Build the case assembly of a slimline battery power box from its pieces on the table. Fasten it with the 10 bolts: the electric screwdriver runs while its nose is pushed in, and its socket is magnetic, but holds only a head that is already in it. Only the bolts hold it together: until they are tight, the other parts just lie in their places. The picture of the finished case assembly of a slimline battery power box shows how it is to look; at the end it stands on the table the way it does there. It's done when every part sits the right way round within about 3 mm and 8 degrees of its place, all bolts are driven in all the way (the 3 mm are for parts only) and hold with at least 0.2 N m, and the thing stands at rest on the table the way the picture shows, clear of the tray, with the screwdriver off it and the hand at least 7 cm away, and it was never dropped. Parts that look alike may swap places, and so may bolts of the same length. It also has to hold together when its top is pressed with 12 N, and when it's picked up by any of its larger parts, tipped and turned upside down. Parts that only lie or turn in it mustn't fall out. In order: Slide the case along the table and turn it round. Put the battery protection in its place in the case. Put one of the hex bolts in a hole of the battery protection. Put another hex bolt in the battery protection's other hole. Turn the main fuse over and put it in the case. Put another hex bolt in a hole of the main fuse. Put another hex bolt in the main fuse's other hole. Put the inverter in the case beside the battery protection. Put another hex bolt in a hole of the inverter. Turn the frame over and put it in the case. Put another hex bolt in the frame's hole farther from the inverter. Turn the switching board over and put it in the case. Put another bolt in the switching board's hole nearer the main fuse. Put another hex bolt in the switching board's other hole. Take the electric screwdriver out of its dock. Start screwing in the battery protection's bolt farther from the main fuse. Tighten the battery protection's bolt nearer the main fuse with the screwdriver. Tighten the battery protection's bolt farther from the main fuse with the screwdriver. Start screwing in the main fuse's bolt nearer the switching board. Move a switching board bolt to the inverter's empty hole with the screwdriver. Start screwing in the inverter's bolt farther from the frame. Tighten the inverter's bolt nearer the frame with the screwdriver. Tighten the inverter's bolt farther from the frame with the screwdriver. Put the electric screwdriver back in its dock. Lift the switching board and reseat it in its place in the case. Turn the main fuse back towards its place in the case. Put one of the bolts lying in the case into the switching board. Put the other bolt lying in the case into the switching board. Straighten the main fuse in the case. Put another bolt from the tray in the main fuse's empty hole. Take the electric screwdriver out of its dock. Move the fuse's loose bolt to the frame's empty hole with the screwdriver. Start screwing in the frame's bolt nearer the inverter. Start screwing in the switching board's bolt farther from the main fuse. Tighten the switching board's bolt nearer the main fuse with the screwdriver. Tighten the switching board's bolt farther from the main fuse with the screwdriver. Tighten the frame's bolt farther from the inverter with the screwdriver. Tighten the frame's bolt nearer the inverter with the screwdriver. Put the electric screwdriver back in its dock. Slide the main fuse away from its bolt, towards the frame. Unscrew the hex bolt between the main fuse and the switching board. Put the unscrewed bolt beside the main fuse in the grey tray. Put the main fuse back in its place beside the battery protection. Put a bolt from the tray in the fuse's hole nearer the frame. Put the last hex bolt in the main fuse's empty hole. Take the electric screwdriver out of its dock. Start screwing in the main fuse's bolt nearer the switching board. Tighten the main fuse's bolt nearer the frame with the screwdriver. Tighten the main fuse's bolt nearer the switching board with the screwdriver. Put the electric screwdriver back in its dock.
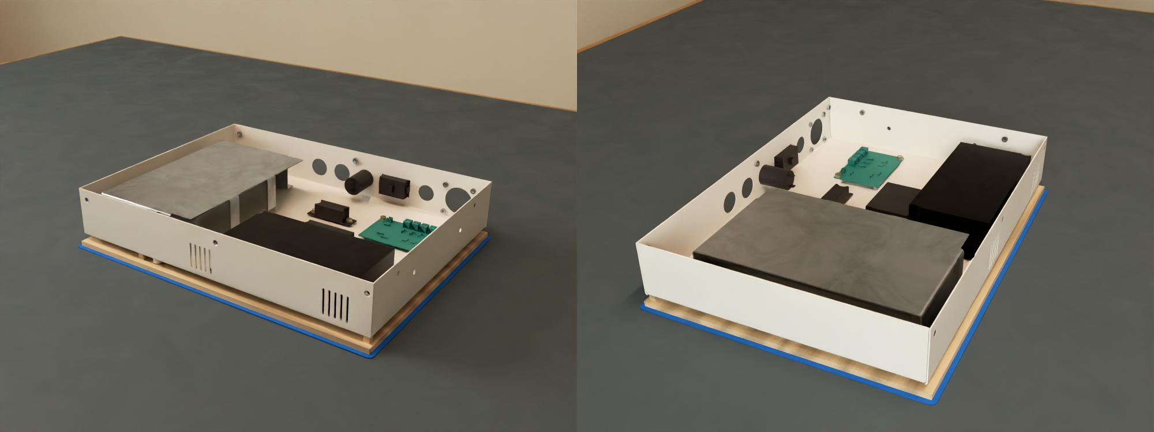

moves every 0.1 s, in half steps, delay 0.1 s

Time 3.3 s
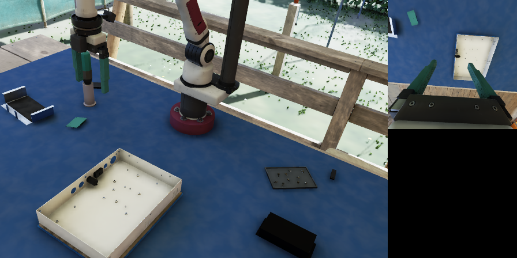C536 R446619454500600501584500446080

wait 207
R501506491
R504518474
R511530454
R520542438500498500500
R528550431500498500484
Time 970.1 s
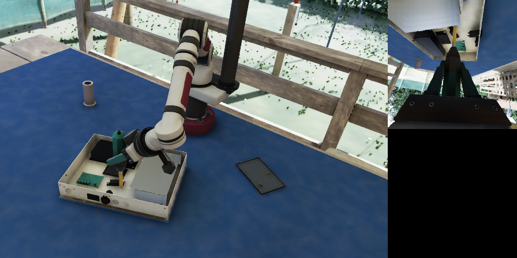C536 R463661433443571541448508415034

R500498517487502498500
R499500509493500500500
R500498503
R501496498500500500500
R501496498
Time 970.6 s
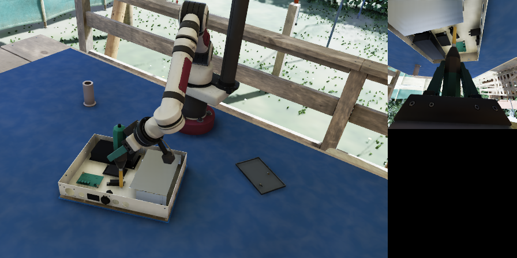C536 R463661437444576534448500414034

hold
hold
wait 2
R500502500
R500506500
R500508500
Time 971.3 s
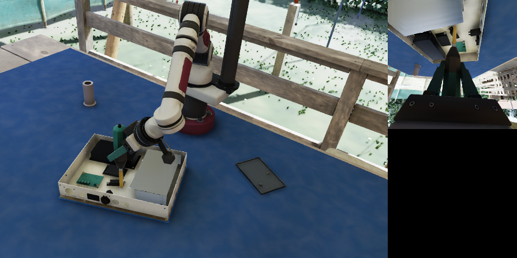C536 R463661437444576534448500414034

R500506500
hold
R500504500
hold
R499504502
hold
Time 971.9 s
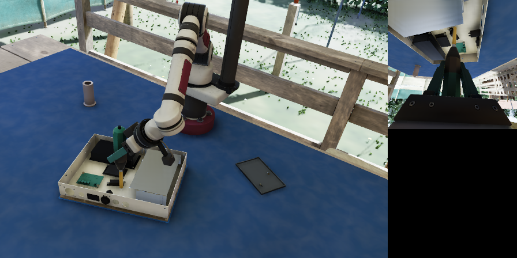C536 R463662437444576534448500414034

hold
hold
hold
hold
hold
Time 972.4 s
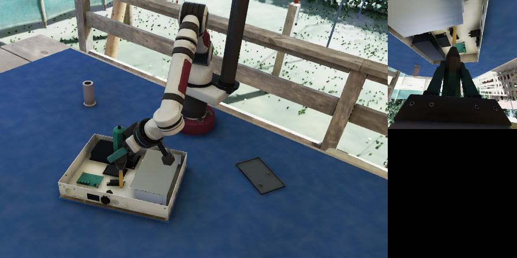C536 R463662437444576534448500414034

hold
hold
R500504500
hold
R500506500
hold
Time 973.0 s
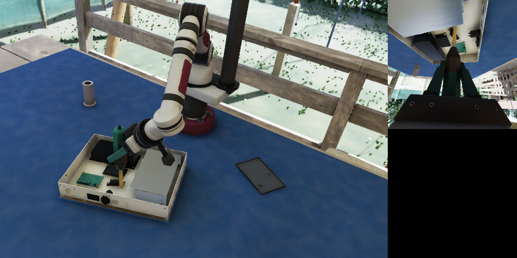C536 R463663437444576534448500414033

R499504502
hold
hold
hold
R500506500
